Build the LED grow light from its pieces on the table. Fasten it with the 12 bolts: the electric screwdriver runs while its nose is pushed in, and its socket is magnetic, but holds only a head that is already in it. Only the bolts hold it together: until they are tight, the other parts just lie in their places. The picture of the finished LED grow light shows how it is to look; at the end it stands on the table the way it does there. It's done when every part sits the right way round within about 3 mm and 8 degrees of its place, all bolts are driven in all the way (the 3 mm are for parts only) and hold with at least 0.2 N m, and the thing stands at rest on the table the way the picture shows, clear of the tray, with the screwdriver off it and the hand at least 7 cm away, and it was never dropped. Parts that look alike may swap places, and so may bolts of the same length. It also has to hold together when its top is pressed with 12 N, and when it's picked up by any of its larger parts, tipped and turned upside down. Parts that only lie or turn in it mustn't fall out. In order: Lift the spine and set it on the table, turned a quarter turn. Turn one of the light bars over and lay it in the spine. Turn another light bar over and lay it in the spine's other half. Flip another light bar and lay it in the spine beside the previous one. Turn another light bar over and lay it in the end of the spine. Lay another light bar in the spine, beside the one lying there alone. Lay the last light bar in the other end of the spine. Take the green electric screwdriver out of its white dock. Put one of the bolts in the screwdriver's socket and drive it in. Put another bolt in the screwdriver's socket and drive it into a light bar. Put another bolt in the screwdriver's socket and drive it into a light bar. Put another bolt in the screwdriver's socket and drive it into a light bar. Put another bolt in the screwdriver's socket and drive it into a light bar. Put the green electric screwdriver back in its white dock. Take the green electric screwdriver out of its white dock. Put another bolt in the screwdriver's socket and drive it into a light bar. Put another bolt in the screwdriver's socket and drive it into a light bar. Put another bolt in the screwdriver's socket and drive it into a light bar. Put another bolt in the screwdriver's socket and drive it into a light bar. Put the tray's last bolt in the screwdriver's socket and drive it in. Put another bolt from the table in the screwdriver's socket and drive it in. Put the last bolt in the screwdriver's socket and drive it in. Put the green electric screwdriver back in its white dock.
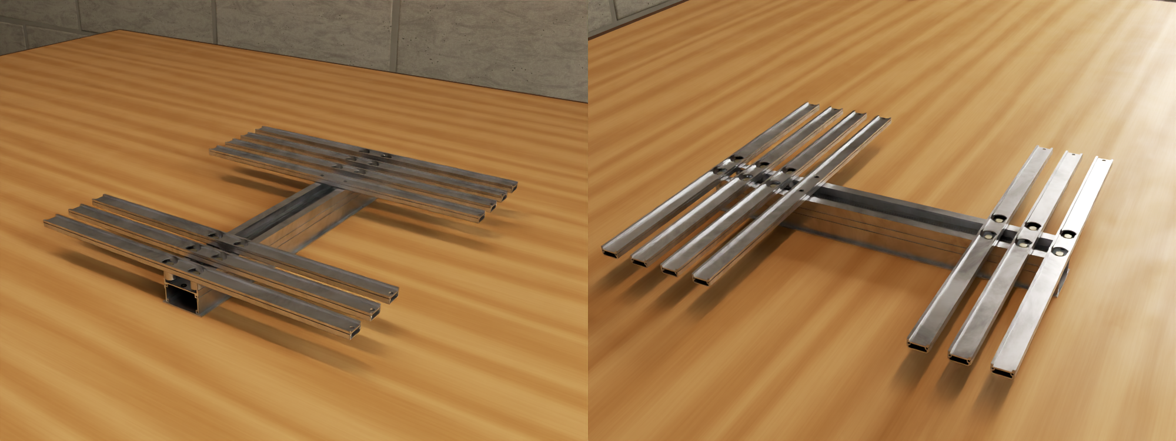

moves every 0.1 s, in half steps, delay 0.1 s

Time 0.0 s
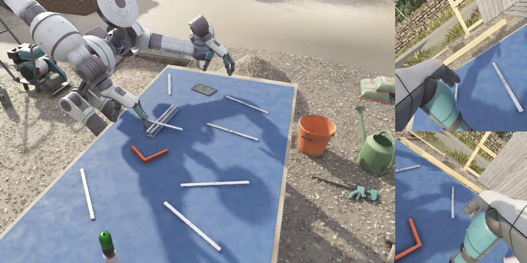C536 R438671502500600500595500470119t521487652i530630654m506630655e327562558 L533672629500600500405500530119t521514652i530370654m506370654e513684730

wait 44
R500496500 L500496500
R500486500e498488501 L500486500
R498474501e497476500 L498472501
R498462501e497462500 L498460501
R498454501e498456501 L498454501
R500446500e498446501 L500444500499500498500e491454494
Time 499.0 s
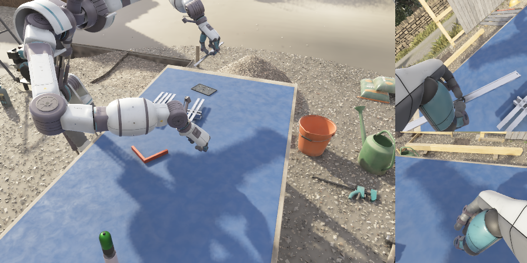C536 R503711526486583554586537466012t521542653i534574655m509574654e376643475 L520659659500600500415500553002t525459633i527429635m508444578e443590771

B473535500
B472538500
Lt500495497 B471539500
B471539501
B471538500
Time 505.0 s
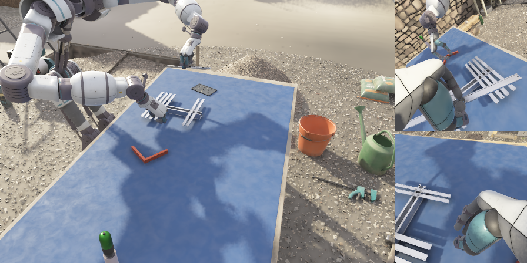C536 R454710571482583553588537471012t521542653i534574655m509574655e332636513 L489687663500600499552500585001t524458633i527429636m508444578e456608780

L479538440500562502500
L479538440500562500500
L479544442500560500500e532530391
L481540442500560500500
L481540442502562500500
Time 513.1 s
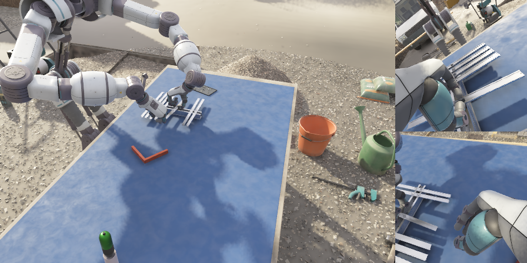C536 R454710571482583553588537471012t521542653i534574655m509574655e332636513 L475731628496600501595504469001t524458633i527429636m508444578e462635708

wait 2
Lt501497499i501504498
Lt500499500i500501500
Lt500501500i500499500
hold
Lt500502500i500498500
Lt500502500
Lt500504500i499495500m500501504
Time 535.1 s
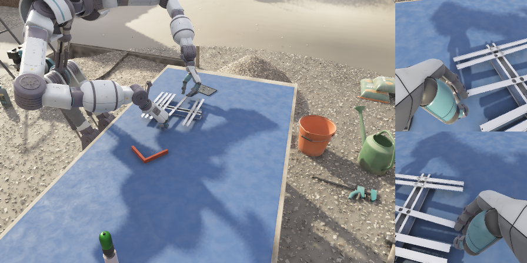C536 R455729588486583555586537465012t521542653i534574654m509574655e338647518 L489729668452582471414462535012t522459653i534426655m509426654e454613784

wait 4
Ri501501500
hold
hold
hold
R502498502 L498498498
R502496504 L498496496
R502492504 L498494496
R500486504 L498490496
R502482504 L498486496i501499500
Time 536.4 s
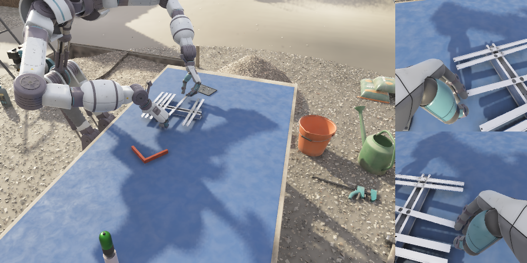C536 R455728588486583554586537464012t521542653i534574654m509574655e338647517 L488728668452583471414462535012t522459653i533426655m509426654e454613784

R510484502i500501501 L502484496
R520488498 L510486494
R536492491 L524490487
R548496487 L536494483i501498500
R556500485 L546498481
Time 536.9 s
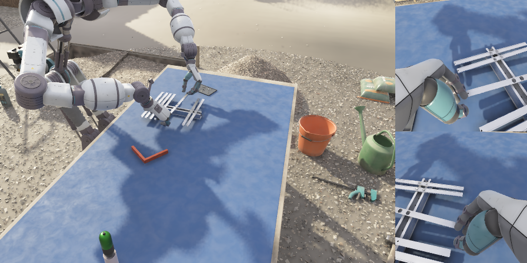C536 R460725587486583554586537464012t521542653i533574655m509574655e342647518 L491725667452583471414462535012t522459653i534427654m509426654e455612783

R558500485 L550500481i501497501e515504468
R558498485 L552500481
R558498485 L552498481
R558500487e544504517 L550500481i500498501
R558500487 L550500481
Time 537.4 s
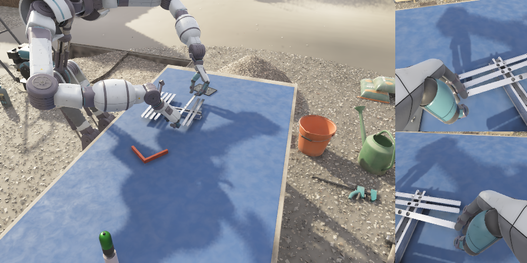C536 R474725582486582555586538465012t521542653i533574655m509574655e353649522 L504725663451582471414462535012t522459653i534425654m509426654e458615775

R558500485i501502500 L552500481
R556504485 L550502481
R558502483 L548502483e513512464
R556500485 L546502483i501499500
R546504489 L534506487i501500500
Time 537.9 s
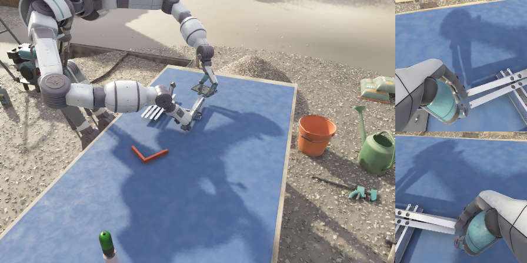C536 R489725577486582555586538465013t521542653i534575655m509574655e364651527 L518725659451582471415462535013t522459653i534425655m509426654e460619767

R534508491 L522510491
R518512496 L508514496
R508514498i501500500e506500504 L502514498
R502514500 L500514498
R500512500 L500510498
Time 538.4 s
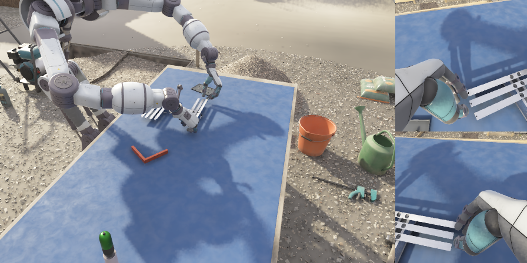C536 R494728576486583555586538465013t521542653i534575655m509574655e367652530 L520728658451582471414462535012t522459653i534426655m509426654e461622764

R500510500 L500508498i500499500
Ri499500500
L500502500
Li500499501
hold
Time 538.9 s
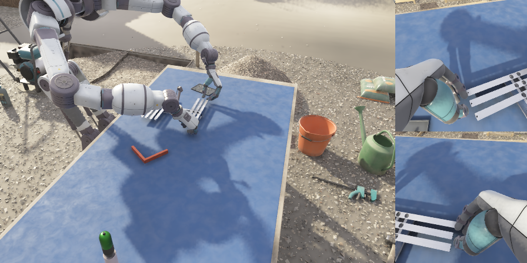C536 R494729576486583555586537465012t521542653i533574654m509574655e367652530 L521729658452582471414462535012t522459653i534426654m509426654e461623764

hold
hold
hold
hold
hold
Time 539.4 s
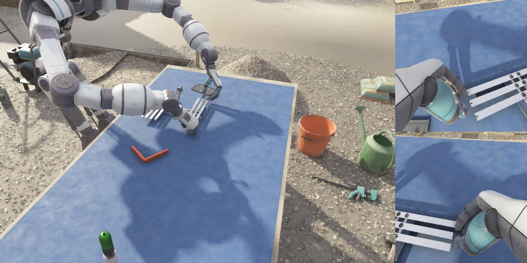C536 R494729576486583555586537465012t521542653i533574654m509574655e367652530 L521729658452582471414462535012t522459653i534426655m509426654e461623764

hold
Li499499500
Ri501500501
Li500500499
hold
hold
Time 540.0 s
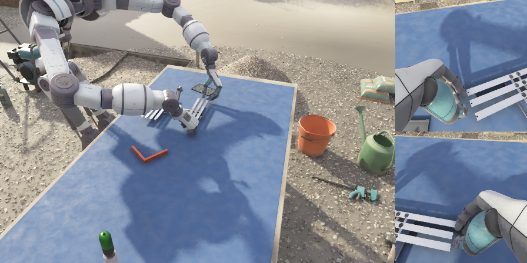C536 R494729576486583555586537465012t521542653i534574655m509574655e367652530 L521729658452582471414462535012t522459653i533426654m509426654e461623764

hold
hold
Ri500500499
Li501499501
hold
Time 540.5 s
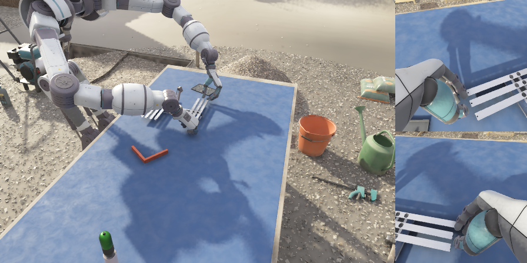C536 R494729576486583555586537465012t521542653i534574654m509574655e367652530 L521729658452582471414462535012t522459653i534426654m509426654e461623764

Ri499501500
hold
hold
hold
hold
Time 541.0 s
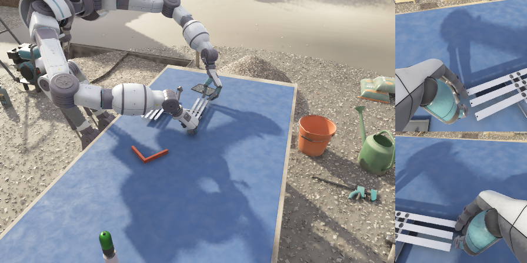C536 R494729576486583555586537465012t521542653i533574654m509574655e367652530 L521729658452582471414462535012t522459653i534425655m509426654e461623764

Ri501501501
Li499500500
hold
hold
hold
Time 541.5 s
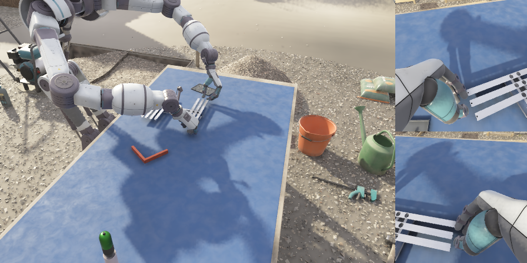C536 R494729576486583555586537465012t521542653i534575655m509574655e367652530 L521729658452582471414462535012t522459653i533426655m509426654e461623764

hold
Li501500500
Ri500500499
hold
hold
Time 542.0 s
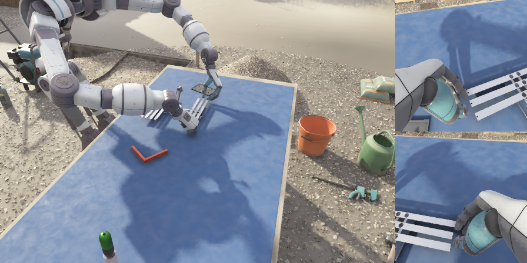C536 R494729576486583555586537465012t521542653i534574654m509574655e367652530 L521729658452582471414462535012t522459653i534426655m509426654e461623764

hold
Ri500500501
hold
hold
hold
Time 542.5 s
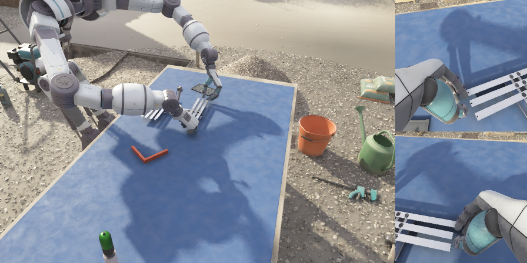C536 R494729576486583555586537465012t521542653i534574655m509574655e367652530 L521729658452582471414462535012t522459653i534426655m509426654e461623764

hold
Li500499500
hold
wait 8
Ri500501499
hold
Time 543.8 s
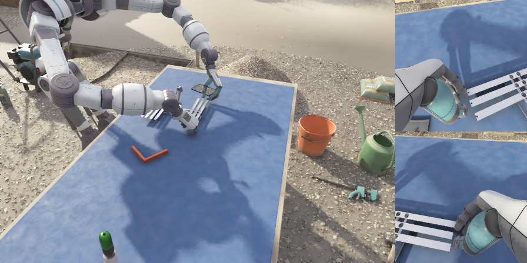C536 R494729576486583555586537465012t521542653i533574654m509574655e367652530 L521729658452582471414462535012t522459653i534426654m509426654e461623764

R500500498
L500500502
R500500496i501500501 L502500504
R498500496i500500501 L502500506
R498500492i500499500 L502500508
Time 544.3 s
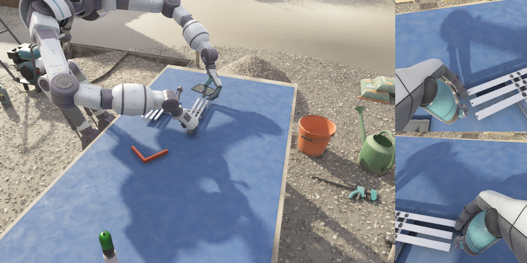C536 R494729575486583555586537465013t521542653i534575655m509574655e367652530 L521729658452582471414462535012t522459653i534425655m509426654e461623765

R496496490 L502498510
R496492486 L504492514
R496476486 L506476514
R496458484 L506458514
R496440486 L504440512e498462518
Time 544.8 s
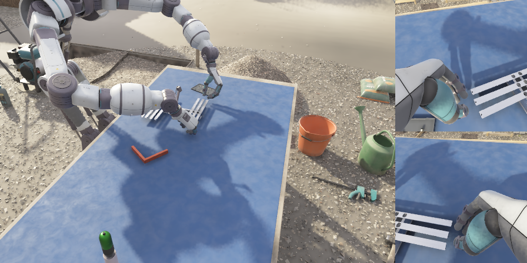C536 R493725572486583555586537465012t521542653i534574654m509574655e365650528 L522725661452582470414462535012t522459653i534425655m509426654e460621768

R496432488 L502432512
R496436494 L504434510
R496450492 L502448508
R500468496 L502470504
L502486502
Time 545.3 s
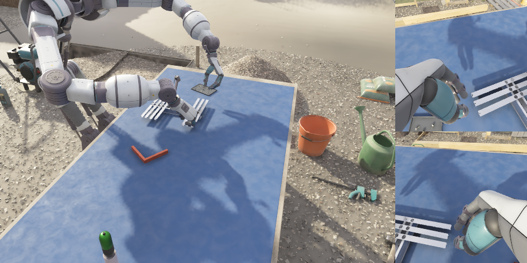C536 R492711570487583554586537465012t521542653i534574654m509574655e363645525 L523711664452583470414463535012t522459653i534425655m509426654e459613772

hold
hold
hold
hold
hold
hold
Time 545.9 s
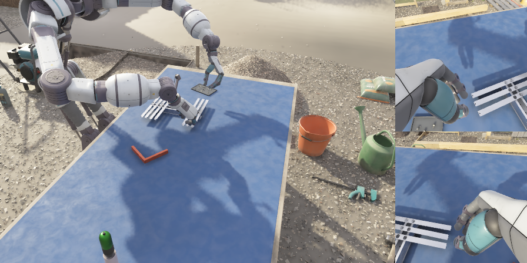C536 R492711570486583555586537465012t521542653i534574654m509574655e364645525 L523711664452582471414462535012t522459653i534425655m509426654e459613772

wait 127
Lt500501500i500498501
Lt499511502i499486503m499506495
Lt499530503i497468503m498520473
Lt500543500i493458499m498521452
Lt501541496i490463495m501509455
Lt501527495i493477495m501499469
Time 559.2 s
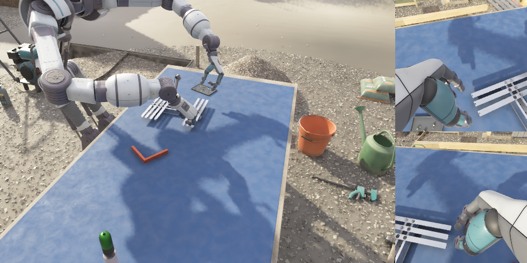C536 R492711570486583555586537465012t521542653i534574654m509574655e364645525 L523711664452582471414462535066t521501655i527380656m507448607e459613772

Lt500513497i495490497
hold
hold
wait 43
E490498
E465494
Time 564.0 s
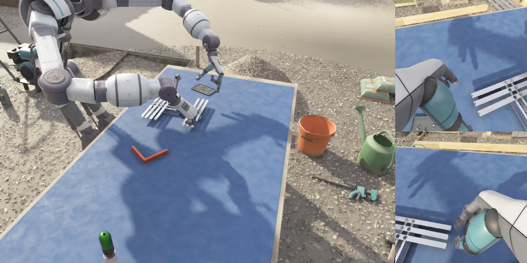C536 R492711570486583555586537465012t521542653i534574654m509574655e364645525 L523711664452582471414462535085t521514652i522370653m508445593e459613772

E431489
E397483
E375480
E370479
E383481
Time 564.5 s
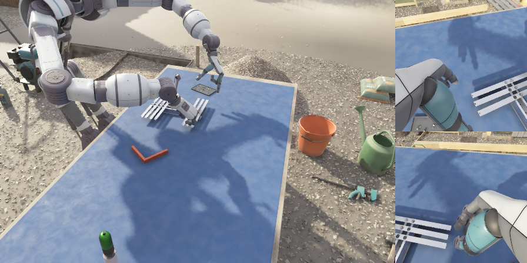C536 R492711570486583555586537465012t521542653i534574654m509574655e364645525 L523711664452582471414462535085t521514652i522370653m508445593e459613772

E414486
hold
hold
hold
hold
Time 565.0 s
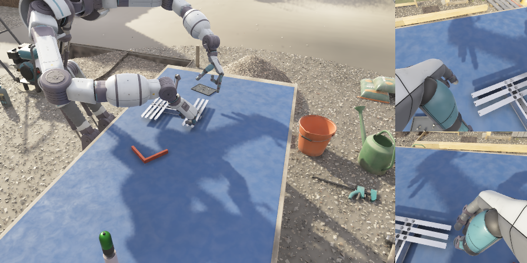C536 R492711570486583555586537465012t521542653i534574654m509574655e364645525 L523711664452582471414462535085t521514652i522370653m508445593e459613772

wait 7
B500498500
B500494500
R499500499 B500488500
R498500496 B500481500
B500476499
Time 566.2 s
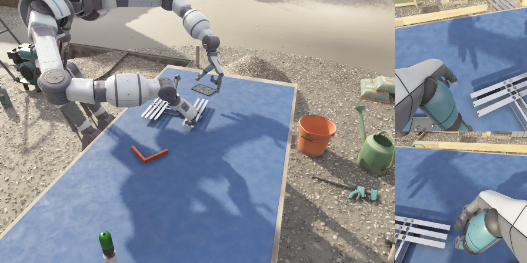C536 R491710567486583554586537465012t521542653i534574654m509574655e362645521 L522711660452582470414462535085t521514652i522370653m508445593e458613768

B499471499
B499467499
B499464499
B500463499
B500462499
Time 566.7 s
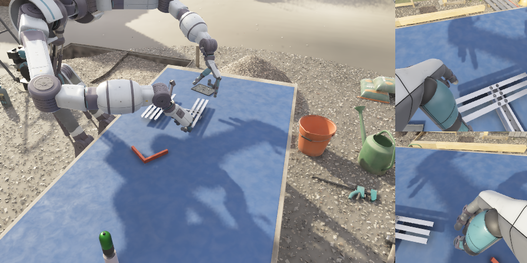C536 R485710551487583555586537464012t521542653i534574654m509574655e356645505 L517711645452582471414462536085t521514652i522370653m508445593e453613752

B500462500
B500462500
B499464499
B499468499
B499472499
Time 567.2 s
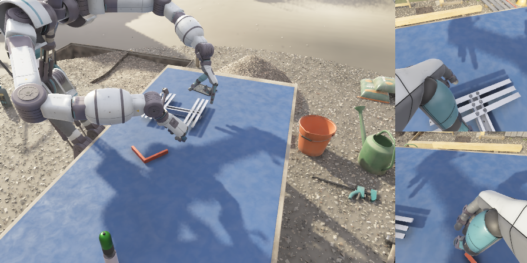C536 R479711533487583555586537464012t521542653i534574654m509574655e350645487 L511711626451582471415462536085t521514652i522370653m508445593e447613734

B500477500
L503500503500500500500 B500482500
L501500501 B500488500
B500493499
hold
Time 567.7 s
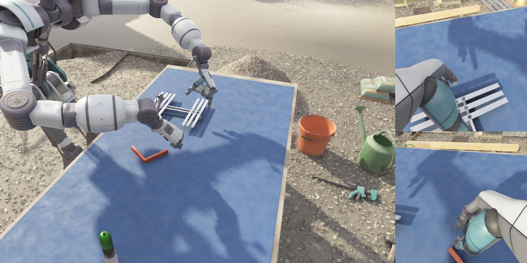C536 R476711523487583555586537464012t521542653i534574654m509574655e348645479 L508710617451583471415462536085t521514652i522370653m508445593e445613726

hold
hold
hold
hold
hold
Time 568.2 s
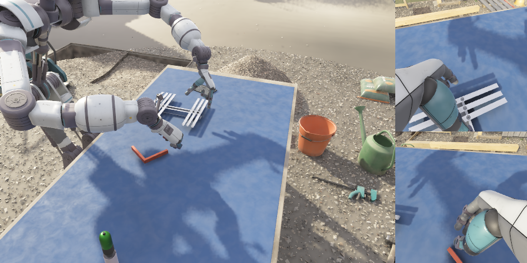C536 R476711523487583555586537464012t521542653i534574654m509574655e348645479 L508710617451583471415462536085t521514652i522370653m508445593e445613726

hold
hold
hold
hold
hold
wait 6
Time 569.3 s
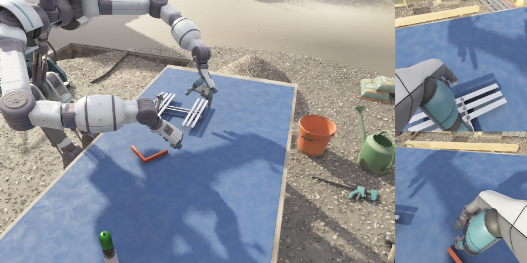C536 R476711523487583555586537464012t521542653i534574654m509574655e347645479 L508710617451583471415462536085t521514652i522370653m508445593e445613726

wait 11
R500498500
R498492496
R498480490499500501500
R497462480496498502500
R495444473496498502500
R490424464494496503500
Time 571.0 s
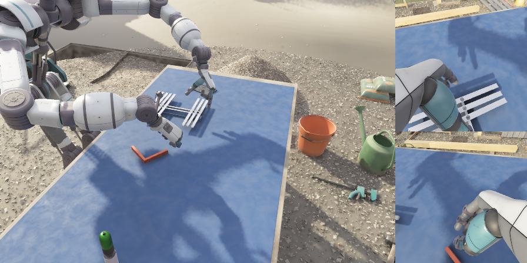C536 R475702519486584553586537464012t521542653i534574654m509574655e347642478 L508710617451583471415462536085t521514652i522370653m508445593e445613726

R490412458494496503500
R492404454492496503500e497450483
R490402452492496503500
R489400454492496503500
R490402455493496504500
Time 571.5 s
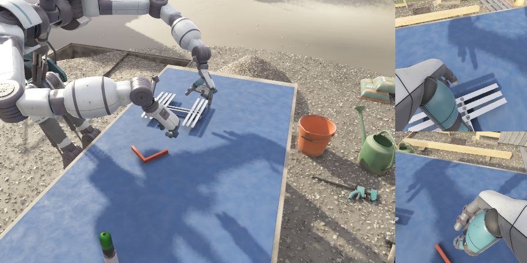C536 R472678507482587546586537464012t521542653i534574654m509574655e345631474 L508710617451583471415462536085t521514652i522370653m508445593e445613726

R490404455493496504500e504452493
R491406451493496504500t500497500i500503500m500503500
R490408449490496505500t500494500i500506500m500506500
R487420447490494505500t500491500i500509500m500509500
R485434440490494505500t500490500i500510500m500510500
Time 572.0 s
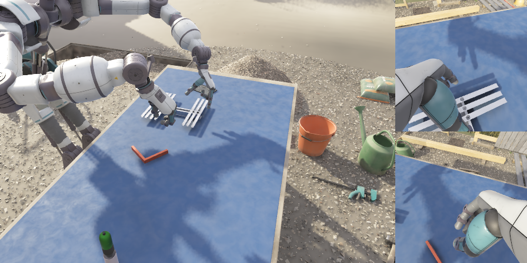C536 R469657495478589540586537465024t521536653i534580654m509580654e346620472 L507711617451582471415462536085t521514652i522370653m508445593e445613726

R484450430489494506500t500489500i500511500m500511500
R482472420486494506500t500489500i500511501m500511500e500470497
R483484413485494508500t500489500i500511500m500511500
R482494409485492508500t500491500i500509500m500508500
R480500407485492508500i500505500m500505500
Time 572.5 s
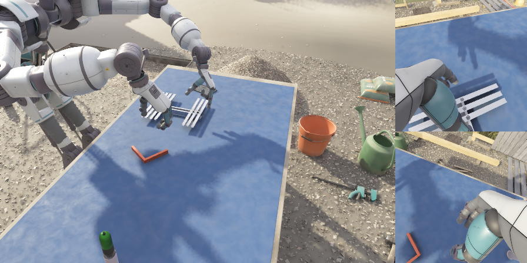C536 R464650472471592527586538466059t521518653i534598654m509598655e346613472 L508711617451583471415462536085t521514652i522370653m508445593e445613725

R479502406483492506500
R479498406483494503500e494484495
R477498404484498502500
R476498403484502499500
R474496402486508495500
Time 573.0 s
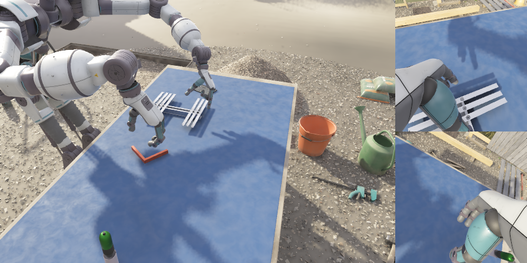C536 R459650447469594515586535463062t521517653i534599655m509599655e344611471 L508710617452583471415462536085t521514652i522370653m508445593e445613726

R473498398488512492500
R473500398491514489500e467494488
R473500398490516488500
R473500398488516486500
R474502396490516485500
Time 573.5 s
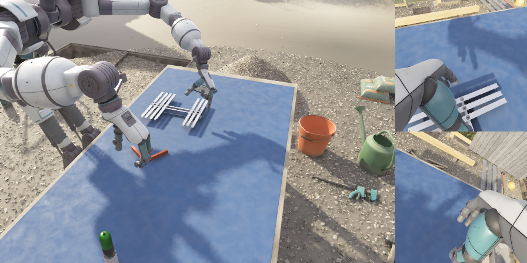C536 R453650424478597511583524450062t521517653i534599655m509599655e337610468 L508710617452583471415462536085t521514652i522370653m508445593e445613726

R473502395490516485500
R474502396490518485500e480498495
R474508399490518488500
R474516405490516488500
R476536414491514489500
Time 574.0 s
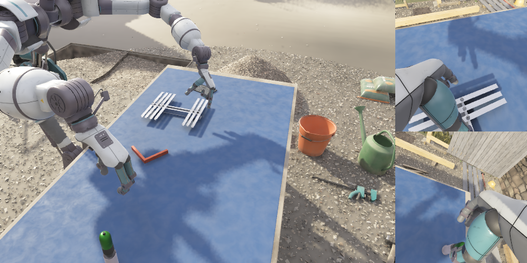C536 R446652396492600505577510436062t521517653i534599655m509599655e334610467 L507711617451583471415462536085t521514652i522370653m508445593e445613726

R479552423491512489500
R482566434493510490500
R486574445494510492500
R489570456496508493500e497522500
R492560468494506495500
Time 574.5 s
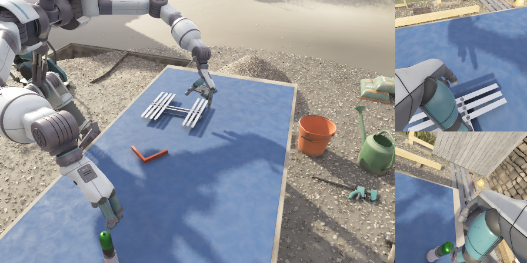C536 R442668381498600502571502430062t521517653i534599655m509599655e334616468 L508710616452583471415462536085t521514652i522370653m508445593e445613726

R495540479496504496500
R500520489
R500508494
hold
hold
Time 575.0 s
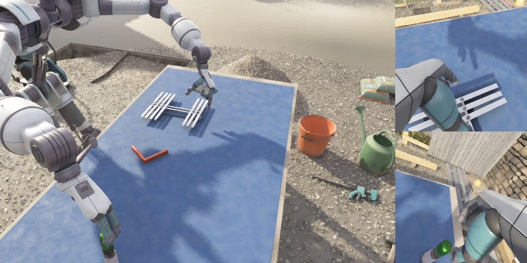C536 R442672378500600500571500429062t521517653i534599655m509599655e335618468 L508710617451583471415462536085t521514652i522370653m508445593e445613726

hold
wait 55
R499506501497500497500
R495512506494500495500i500499500m500499500
R490526510491500492500
R488536513490500488500t500501500
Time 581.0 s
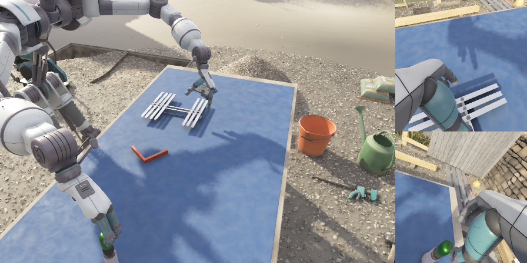C536 R442674379502600497570497429062t521517653i534599655m509599655e329620466 L508711617451582471415462536085t521514652i522370653m508445593e445613726

R488552516490500488500i500499500m500499500
R491564516490500488500
R496572513493500490500t500501500
R497572506496500493500t501506500i500497500m500497500
R500566503t501513499i499494500m500494499
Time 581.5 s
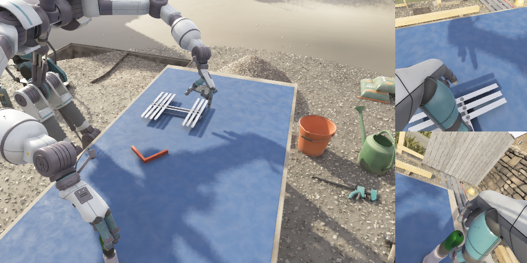C536 R440689382511599489569484430059t521518653i534598655m509598655e318626465 L508710617451583471415462536085t521514652i522370653m508445593e445613726

R499564501t501521497i499489499m500490498e509516505
R499556501t500511498i500493499m500493499
R500544500t499491501i501503500m500503501
R500536500t499485502
R501526501
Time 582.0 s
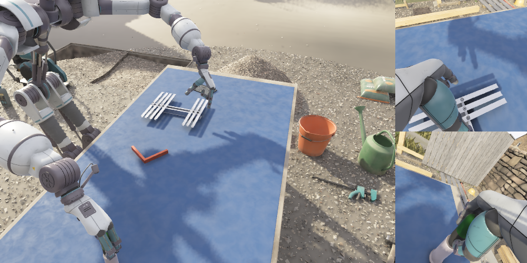C536 R439703382512599489569483430043t521528653i534591654m509592654e320630467 L507711617451583471415462536085t521514652i522370653m508445593e445613726

R501514499t500496500
R499508499t500501500
Rt500501500
R500500500
hold
